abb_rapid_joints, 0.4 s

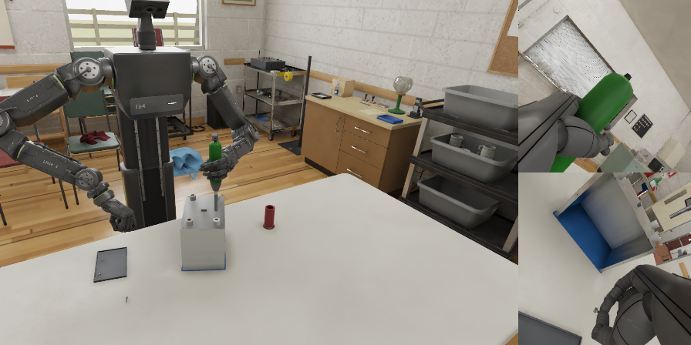R joints 29 68 -77 118 21 -29 13, 378 -221 115, 22 -15 -96, 53 85 -1, 0, tips 15 34 90, 16 44 91, 5 38 53, -8 36 48, -18 35 43. L joints 23 28 -46 103 95 9 22, 541 -15 380, 24 -97 11, -94 -26 -24, 0, tips 14 -45 102, 17 -65 105, 4 -38 104, -10 -50 102, -23 -50 91. Torso joints 857. Base. Camera 1340 -369 791, -74 51 -44, 54 84 5
T_ROB_R: MoveAbsJ [28.9,68.1,-76.6,118.4,21.0,-28.9,13.5], vmax, fine, tool0;
T_ROB_R: g_MoveTo 0.0;
T_ROB_R: Set_thumb [14.9,33.8,89.7];
T_ROB_R: Set_index [16.1,44.3,91.0];
T_ROB_R: Set_middle [5.1,38.1,52.9];
T_ROB_R: Set_ring [-8.3,36.0,47.5];
T_ROB_R: Set_little [-18.2,35.2,43.2];
T_ROB_L: MoveAbsJ [23.3,27.5,-46.2,103.2,94.7,9.3,22.0], vmax, fine, tool0;
T_ROB_L: g_MoveTo 0.0;
T_ROB_L: Set_thumb [13.6,-44.9,101.9];
T_ROB_L: Set_index [17.2,-64.8,104.8];
T_ROB_L: Set_middle [3.6,-38.3,104.3];
T_ROB_L: Set_ring [-10.3,-49.7,102.4];
T_ROB_L: Set_little [-23.4,-50.4,91.0];
Set_torso [857.3];
Set_base [0.0,0.0,0.0];

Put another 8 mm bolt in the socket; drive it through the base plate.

T_ROB_R: MoveAbsJ [17.3,68.9,-65.1,117.5,14.4,-20.4,35.0], vmax, fine, tool0;
T_ROB_R: Set_thumb [15.2,37.8,87.5];
T_ROB_R: Set_index [16.6,40.5,88.4];
T_ROB_R: Set_ring [-8.3,36.1,47.3];
T_ROB_R: Set_little [-18.0,35.2,43.2];
T_ROB_L: MoveAbsJ [23.4,27.7,-46.3,103.2,95.5,9.2,21.3], vmax, fine, tool0;
T_ROB_L: Set_thumb [12.7,-70.7,87.0];
T_ROB_L: Set_index [17.4,-57.3,104.6];
T_ROB_L: Set_middle [4.7,-25.8,97.6];
T_ROB_L: Set_ring [-10.3,-49.6,102.4];
T_ROB_L: Set_little [-22.7,-49.4,90.9];
Set_base [0.0,-0.1,0.0];
